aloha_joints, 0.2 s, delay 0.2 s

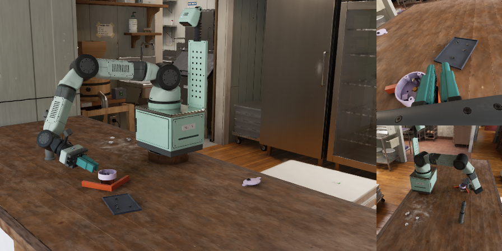R joints 15 77 17 78 46 75 32, 466 124 92, -32 89 -31, 94 34 -1, 11. Camera 1214 1442 597, -66 -71 -23, -74 68 1
[0.269, 1.343, 0.291, 1.368, 0.796, 1.304, 0.555, 0.12]

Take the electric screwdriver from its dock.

[0.290, 1.236, 0.288, 1.483, 0.813, 1.252, 0.556, 0.55]
